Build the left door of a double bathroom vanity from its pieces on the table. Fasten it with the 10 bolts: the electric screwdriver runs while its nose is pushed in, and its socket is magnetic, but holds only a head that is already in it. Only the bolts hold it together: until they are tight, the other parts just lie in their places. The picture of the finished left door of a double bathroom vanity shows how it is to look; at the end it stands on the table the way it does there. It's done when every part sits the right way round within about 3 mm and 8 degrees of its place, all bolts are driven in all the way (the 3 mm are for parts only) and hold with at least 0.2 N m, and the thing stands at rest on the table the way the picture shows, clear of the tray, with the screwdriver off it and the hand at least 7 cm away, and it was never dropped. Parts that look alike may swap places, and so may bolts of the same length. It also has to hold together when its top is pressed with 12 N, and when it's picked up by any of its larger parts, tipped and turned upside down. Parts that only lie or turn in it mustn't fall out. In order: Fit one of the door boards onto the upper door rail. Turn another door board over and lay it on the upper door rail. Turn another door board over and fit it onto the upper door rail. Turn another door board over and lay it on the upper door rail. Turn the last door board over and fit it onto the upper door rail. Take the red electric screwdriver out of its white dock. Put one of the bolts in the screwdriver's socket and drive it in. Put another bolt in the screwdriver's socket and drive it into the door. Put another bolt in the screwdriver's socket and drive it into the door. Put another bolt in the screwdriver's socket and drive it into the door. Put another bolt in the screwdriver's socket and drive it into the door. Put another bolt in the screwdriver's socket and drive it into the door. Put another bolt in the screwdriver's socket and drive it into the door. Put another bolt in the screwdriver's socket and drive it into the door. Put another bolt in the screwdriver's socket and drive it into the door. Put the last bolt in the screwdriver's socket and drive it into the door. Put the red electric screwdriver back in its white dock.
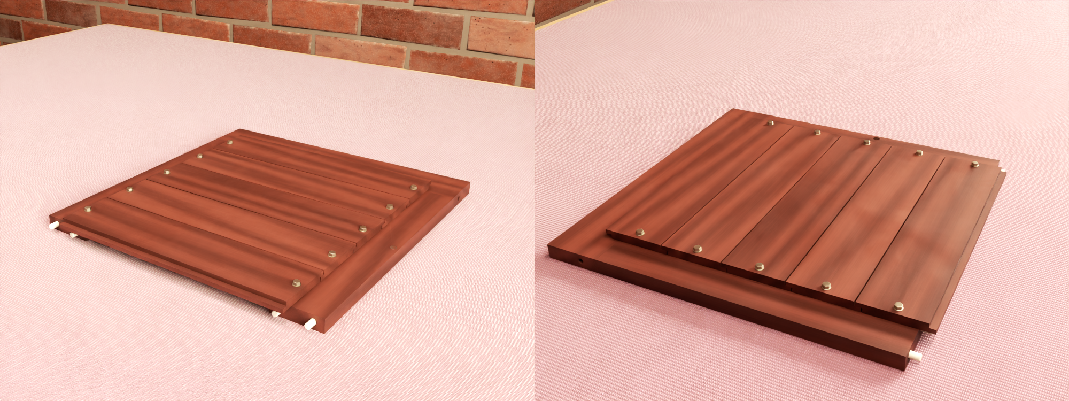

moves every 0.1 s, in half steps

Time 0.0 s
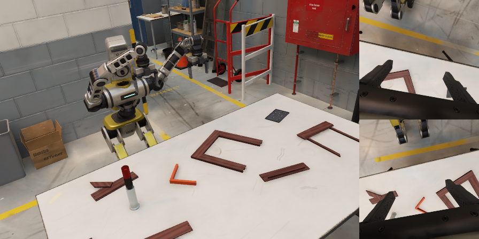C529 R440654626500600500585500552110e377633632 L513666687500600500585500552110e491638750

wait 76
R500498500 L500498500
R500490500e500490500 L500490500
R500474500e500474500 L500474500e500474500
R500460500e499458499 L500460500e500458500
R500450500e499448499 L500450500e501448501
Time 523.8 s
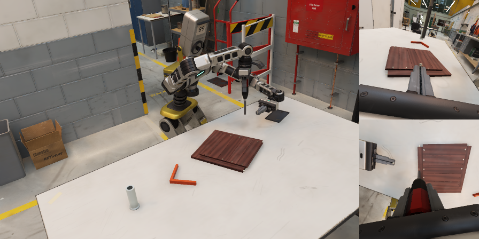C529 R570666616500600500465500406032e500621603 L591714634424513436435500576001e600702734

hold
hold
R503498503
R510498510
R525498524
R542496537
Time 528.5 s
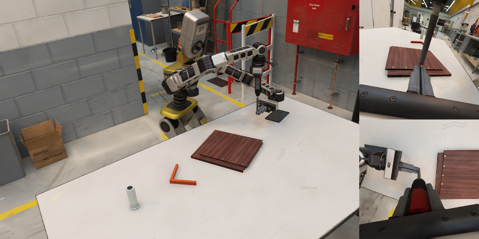C529 R592673635500600500465500406032e522626619 L591713634424514436435500576001e600701734

R501502499
R499504499
R499508499
R500512500
R501516501
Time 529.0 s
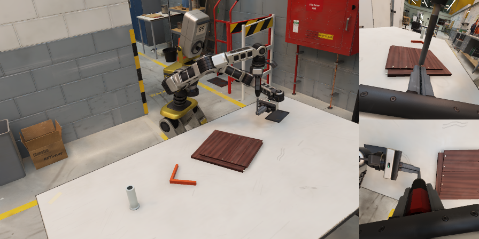C529 R592674635500600500465500406032e522626618 L591714634425514436435500576001e600701734

R501514501 L500494500
R501510501
R501508501 L500492500499500501500
R501506501
R500502500
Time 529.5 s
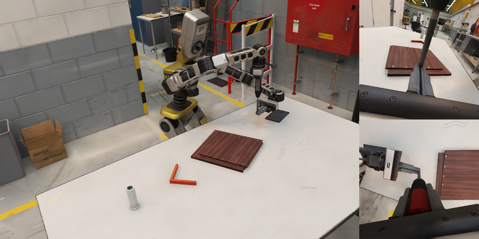C529 R592675635500600500465500406032e522627618 L591714634425514436435500576002e600701734

R500496500
R500492500
R500496500
hold
hold
hold
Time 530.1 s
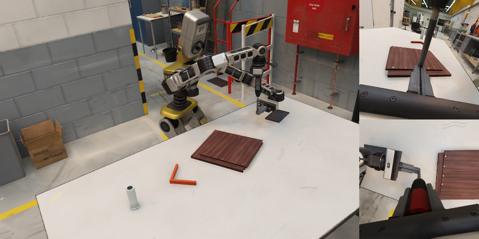C529 R592674635500600500465500406032e522627618 L591713634425514436435500576001e600701734

hold
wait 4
L499500501500500500515
L499500501500500500511
hold
L500502500
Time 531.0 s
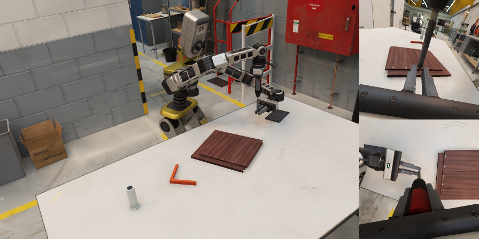C529 R592674635500600500465500406032e522627618 L591713634425514436435500576012e600701734

L501502501
R497496497 L504500504
R490496493e489492495 L512500511504500498500
R480498483 L522502521511498497500
R463502470 L533506532522494494500
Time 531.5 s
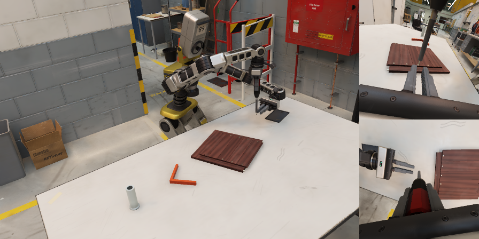C529 R589674632500600500465500406032e520626616 L595714638426519436434496575012e601700736

R445508453 L545512543538492489500
R432512441 L552516550549490486500
R428516437 L556518554555486486500
R425518437e424502446 L558522558559482485500
R425518437 L558524561559480482500
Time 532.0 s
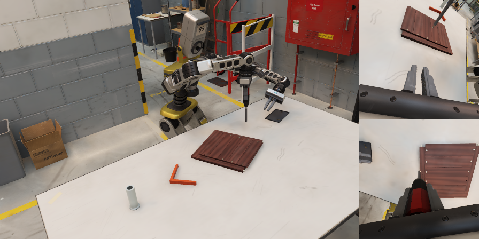C529 R570679616500600500465500406032e501625601 L610719652439558446423473558012e607687744

R424516435 L558524561558476480500
R422518434 L558524564555472478500
R422516434 L558526564553470476500
R424516435e419522472 L559526562552468475500
R426518435 L562528562548466473500
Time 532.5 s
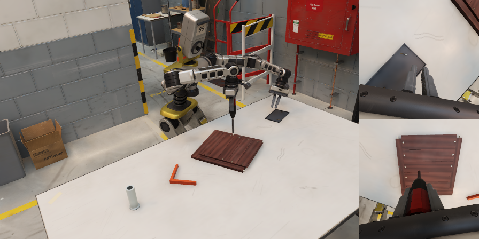C529 R548684598500600500465500406032e479631590 L627726669468590471405473518012e610675749

R426516435 L565530565545464471500
R425512437 L562530562540466469500
R425512437e425530492 L554524554536470471500
R428514437 L543516541528474477500
R432516441 L527510526518482484500
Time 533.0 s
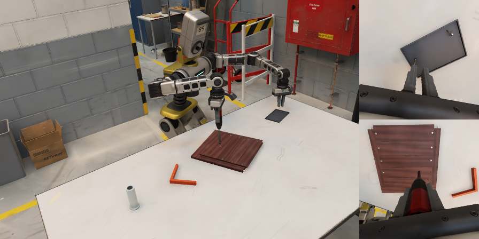C529 R528689581500600500465500406032e458640587 L641732684497600497401497484012e611670750

R441520449 L516506515510490490500
R457520461
R471520475 L501502501501500499488
R487520488
R496518496
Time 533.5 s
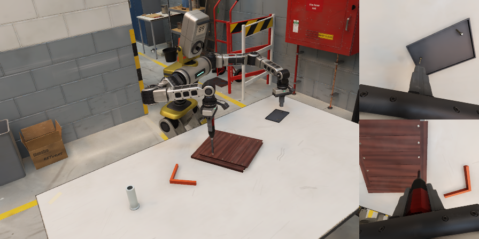C529 R519695573500600500465500406032e449647587 L643733685501600500402501481000e611670749

R500510500
R501504501
hold
hold
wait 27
R500500500 L499502501
